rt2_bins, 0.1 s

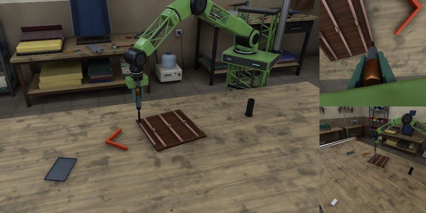R 1067 -198 170, 1 2 -100, 87 -48 -1, 30. Base. Camera 2019 680 874, -69 -53 -50, -60 80 -1

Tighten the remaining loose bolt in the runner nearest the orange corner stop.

0 128 128 128 128 128 128 207 128 128 128
